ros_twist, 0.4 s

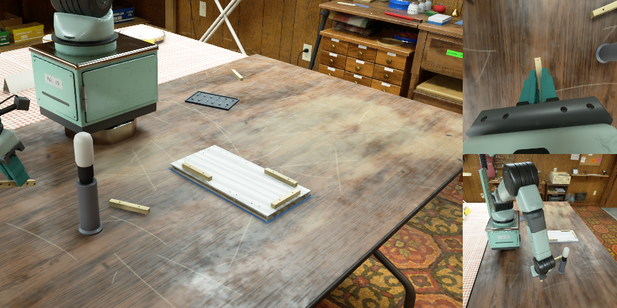R 202 -357 77, -1 38 -93, 98 19 7, 10. Camera 1155 -823 655, -57 68 -46, 75 66 5

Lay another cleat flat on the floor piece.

twist: {linear: {x: 0.072, y: 0.068, z: 0.022}, angular: {x: -0.69, y: -0.24, z: -0.06}}
gripper: {position: 0.000}
